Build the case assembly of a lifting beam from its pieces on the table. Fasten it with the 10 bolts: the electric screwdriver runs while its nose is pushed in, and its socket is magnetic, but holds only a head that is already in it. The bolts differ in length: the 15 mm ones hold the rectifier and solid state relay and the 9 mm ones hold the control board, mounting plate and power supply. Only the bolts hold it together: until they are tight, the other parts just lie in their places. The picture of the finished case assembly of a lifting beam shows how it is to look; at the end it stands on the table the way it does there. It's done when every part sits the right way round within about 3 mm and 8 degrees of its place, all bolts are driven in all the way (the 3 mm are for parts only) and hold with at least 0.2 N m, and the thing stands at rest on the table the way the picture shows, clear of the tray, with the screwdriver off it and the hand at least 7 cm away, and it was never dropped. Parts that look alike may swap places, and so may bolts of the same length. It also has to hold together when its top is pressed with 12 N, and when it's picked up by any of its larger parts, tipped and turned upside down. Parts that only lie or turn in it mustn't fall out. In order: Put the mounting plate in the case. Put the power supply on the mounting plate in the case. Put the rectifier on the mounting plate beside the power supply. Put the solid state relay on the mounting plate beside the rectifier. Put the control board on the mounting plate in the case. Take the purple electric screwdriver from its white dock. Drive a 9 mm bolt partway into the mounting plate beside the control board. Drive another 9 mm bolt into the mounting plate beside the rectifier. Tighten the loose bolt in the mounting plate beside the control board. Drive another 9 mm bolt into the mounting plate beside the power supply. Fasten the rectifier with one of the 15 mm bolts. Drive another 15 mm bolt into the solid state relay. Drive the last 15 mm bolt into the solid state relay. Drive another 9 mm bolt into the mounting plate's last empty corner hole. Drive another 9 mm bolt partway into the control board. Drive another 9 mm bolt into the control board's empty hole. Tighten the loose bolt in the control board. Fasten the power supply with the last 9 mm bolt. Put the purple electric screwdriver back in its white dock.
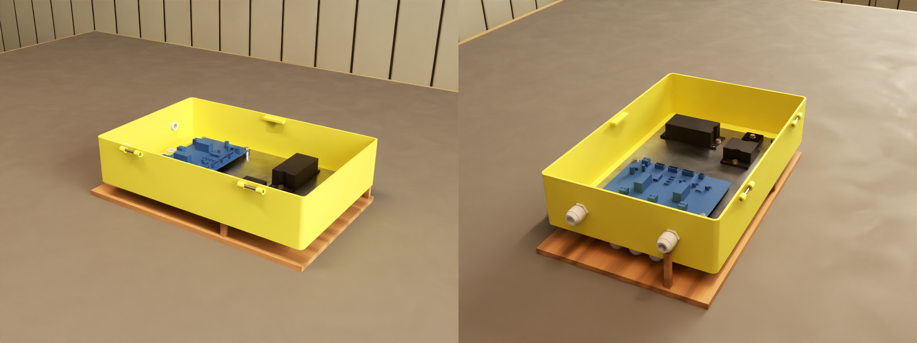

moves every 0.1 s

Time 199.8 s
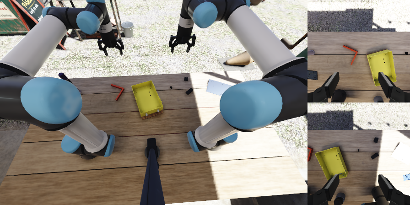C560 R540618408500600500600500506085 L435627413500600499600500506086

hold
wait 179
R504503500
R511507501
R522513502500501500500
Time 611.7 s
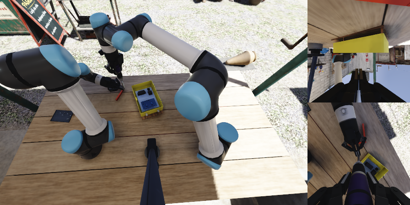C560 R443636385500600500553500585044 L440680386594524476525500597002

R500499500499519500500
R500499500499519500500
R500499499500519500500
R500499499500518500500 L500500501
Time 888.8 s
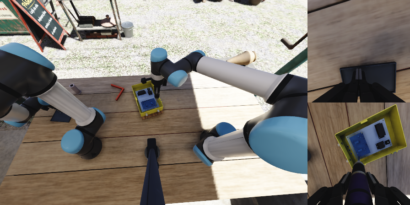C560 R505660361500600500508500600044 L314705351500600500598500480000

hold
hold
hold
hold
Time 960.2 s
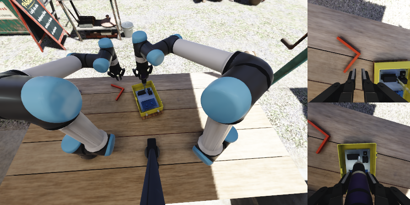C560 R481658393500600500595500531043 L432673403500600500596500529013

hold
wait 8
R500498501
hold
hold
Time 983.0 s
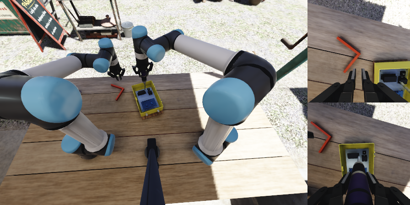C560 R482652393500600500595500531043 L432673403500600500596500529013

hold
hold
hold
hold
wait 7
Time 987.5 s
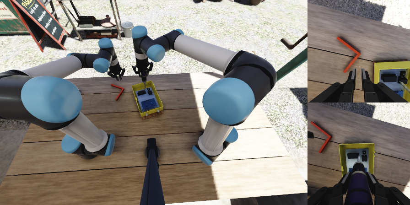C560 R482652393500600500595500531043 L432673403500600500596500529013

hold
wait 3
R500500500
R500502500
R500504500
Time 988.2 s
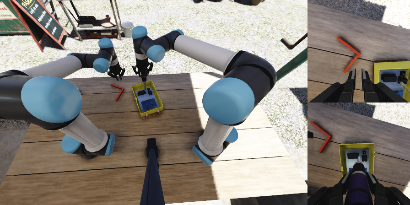C560 R482653393500600500595500531043 L432673403500600500596500529013

R500504500
R500504500
R500504500
R500504500
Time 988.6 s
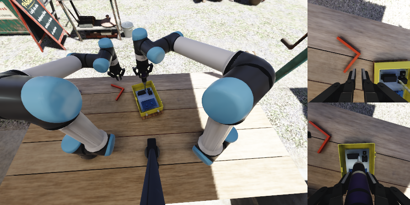C560 R482655393500600500595500531043 L432673403500600500596500529013

R500504500
R500504500
R500503500
R499503500
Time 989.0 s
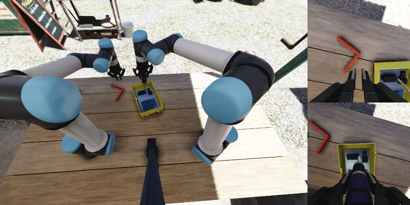C560 R482657393500600500595500531043 L432673403500600500596500529013

R500503500
R500502500
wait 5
R500499500
R499500500
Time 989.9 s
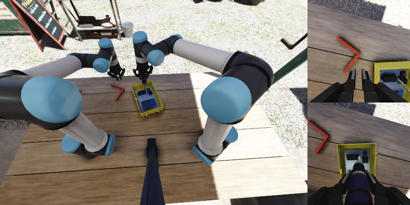C560 R482658393500600500595500531043 L432673403500600500596500529013

R499501500
R499502500
R500502500
R500503500
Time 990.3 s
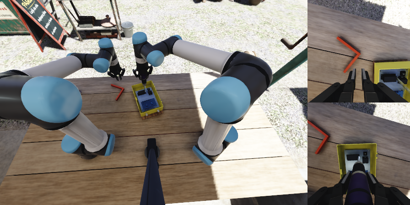C560 R481660393500600500595500531043 L432673403500600500596500529013

R500503500
R500503500
R500501500
R500499500
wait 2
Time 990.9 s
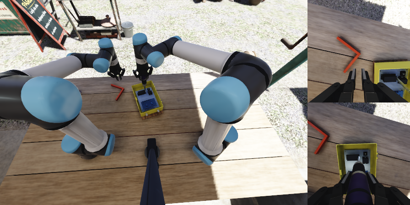C560 R482661393500600500595500531043 L432673403500600500596500529013

hold
hold
hold
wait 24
R499500499
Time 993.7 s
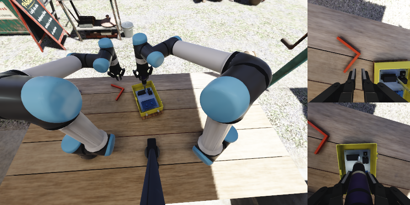C560 R482661393500600500595500531043 L432673403500600500596500529013

R498500499
R498500498
R500501498
R502501499
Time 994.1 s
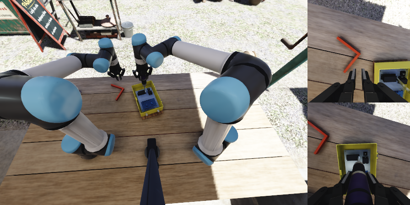C560 R481661392501600501595499531043 L432673403500600500596500529013

hold
R501500501
R501500502
R500500502
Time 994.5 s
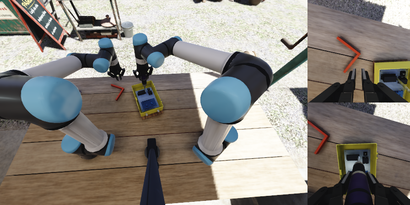C560 R482661393499600500595500531043 L432673403500600500596500529013

R499500502
R498500501
R498501500
R499501499
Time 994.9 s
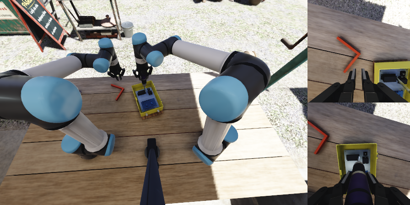C560 R481661393501600499595500531043 L432673403500600500596500529013

R500500498
hold
R500500500
hold
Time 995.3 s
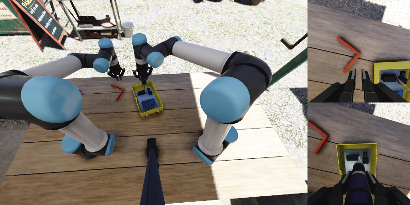C560 R481661393500600500595500531043 L432673403500600500596500529013

hold
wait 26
R500502500
R500504500
R500506500
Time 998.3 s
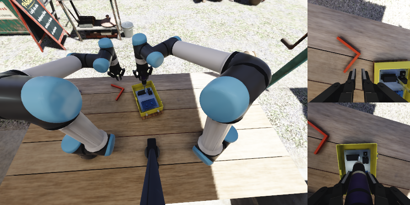C560 R481661393500600500595500531043 L432673403500600500596500529013

R500506500
hold
hold
hold
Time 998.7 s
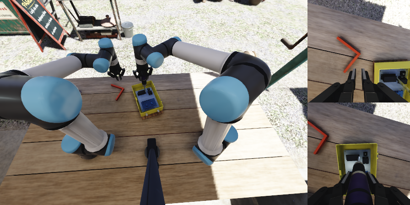C560 R481662393500600500595500531043 L432673403500600500596500529013

R500504500
hold
hold
R499504500
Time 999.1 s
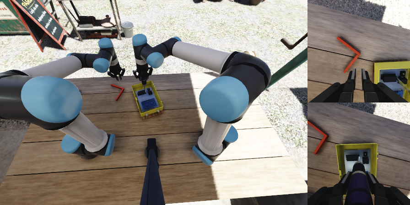C560 R481662393500600500595500531043 L432673403500600500596500529013

hold
R500504500
R500504500
hold
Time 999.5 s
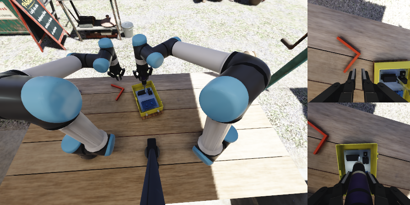C560 R481662393500600500595500531043 L432673403500600500596500529013

hold
R500504500
hold
R500504500
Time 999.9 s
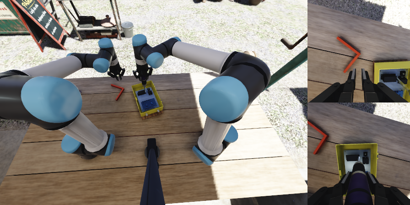C560 R481662393500600500595500531043 L432673403500600500596500529013

hold
hold
R500504500
hold
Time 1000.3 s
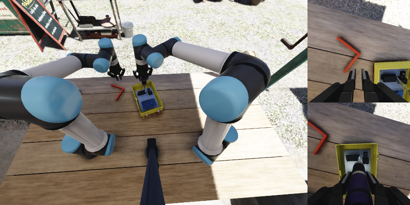C560 R481662393500600500595500531043 L432673403500600500596500529013

hold
R500504500
hold
hold
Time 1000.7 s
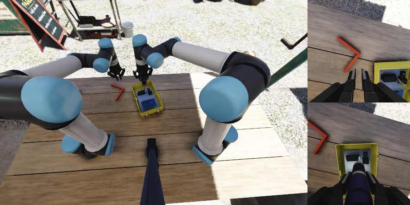C560 R481662393500600500595500531043 L432673403500600500596500529013

hold
hold
hold
R500504500
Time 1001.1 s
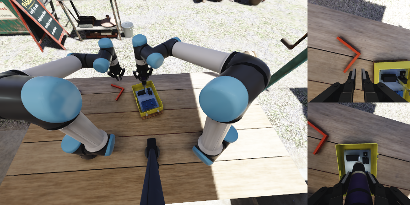C560 R481662393500600500595500531043 L432673403500600500596500529013

hold
hold
hold
hold
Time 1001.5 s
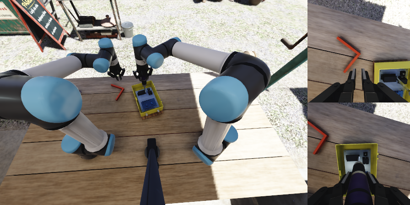C560 R481663393500600500595500531043 L432673403500600500596500529013

hold
hold
hold
hold
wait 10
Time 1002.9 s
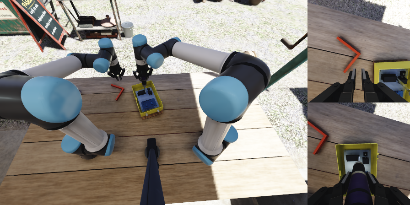C560 R481663393500600500595500531043 L432673403500600500596500529013

hold
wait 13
R500498500 L497500495
R500490500 L493500489500499500500
R499482500 L488500481500497500500
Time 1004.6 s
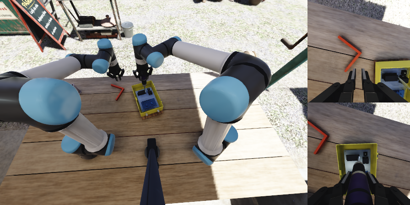C560 R481661393500600500595500531043 L430673401500600500596500530013

R499474501 L483500473500495500500
R495472503 L480500468500494500500
R491472505 L479500465500493500500
R482474510 L480501467499493501500
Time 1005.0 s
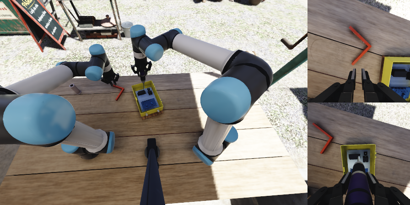C560 R479650394500600500595500531043 L422673388501600501593499538013

R474476516 L482501471499494501500
R467479519500501500500 L486500478
R464480521 L491499485
R465483520 L496500493499499500500
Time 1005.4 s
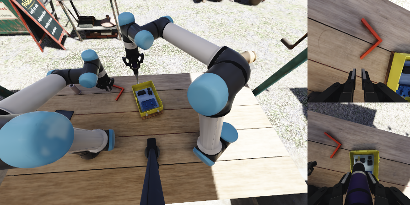C560 R466640402500600500595500530043 L416673378500600501590500543013

R468486518 L499500498
R476489514501501500500
R485493510
R492496505500500501500
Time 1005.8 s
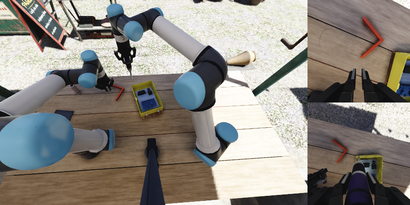C560 R455636408500600501596499529043 L416673377500600500590500544013

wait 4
R500499500 L500500500
hold
hold
hold
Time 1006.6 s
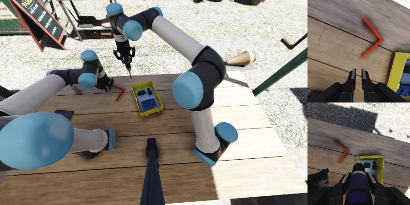C560 R454636408500600500596500529043 L416673377500600500590500544013

L503498501501501501500
L510494503503502503500
L516490505507504506514
L521487507513508512500
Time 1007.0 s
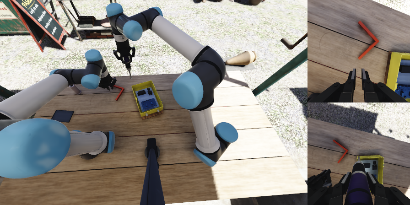C560 R454636408500600500596500529043 L421670379493599508592503539021

L524486508519510516528
L527485509524510517500
L527484509527510516513
L528483509529509515500
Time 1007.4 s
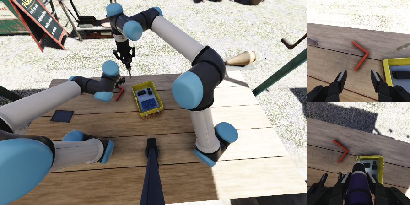C560 R454636408500600500596500529043 L432663383474586544595515528055

L529482509530507513500
L529482510531505509500
L531481510533503506500
L532481510534501503500
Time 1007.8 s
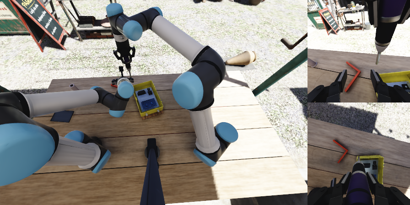C560 R454636408500600500596500529043 L446655387469554578595513529055

L532481511532500500500
L530482512526499498500
L525486513518499497500
L516491513
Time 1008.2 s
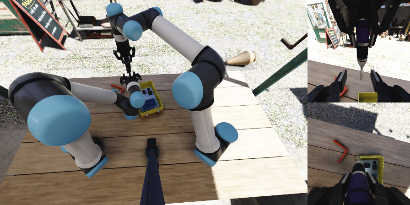C560 R454636408500600500596500529043 L458648392469528591595500532055

L507495514504500500500
L500498515
L497500512
hold
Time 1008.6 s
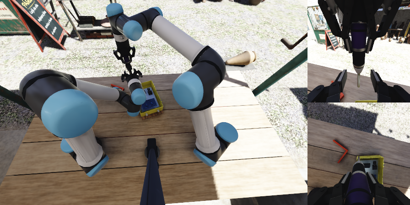C560 R454636408500600500596500529043 L458647398469526591595500532055

L499500501
hold
hold
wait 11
L500500502
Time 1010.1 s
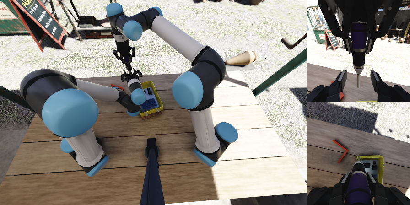C560 R454636408500600500596500529043 L458647398469526592595500532055

L498500507
L496499512
L494499516
L493500518
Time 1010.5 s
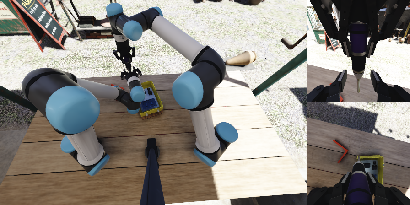C560 R454636408500600500596500529043 L456647402469526591595500532055

L494500518
L494500517
L495500514
L496500510
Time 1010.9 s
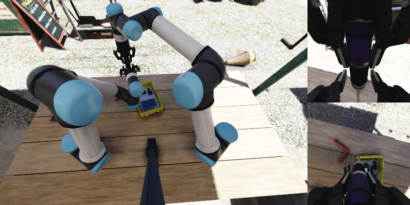C560 R454636408500600500596500529043 L454647410469526591595500532055

hold
L500500501
hold
L500500500500500500460
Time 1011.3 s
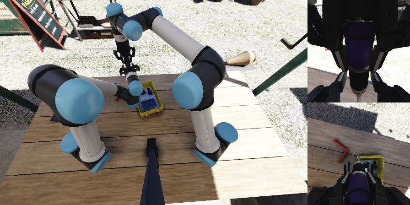C560 R454636408500600500596500529043 L453647411469526592595500532055

L500500500500500500460
L500500500500500500460
R500499500500500500490 L500500500500500500490
L500500500500500500490
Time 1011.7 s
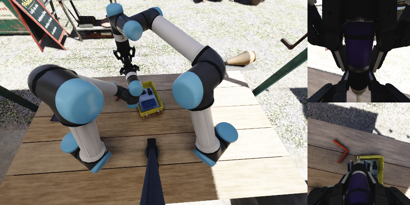C560 R454636408499600500596500529043 L453647411469526592595500532035

L500500500500500500490
hold
hold
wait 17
R500499500500500500516
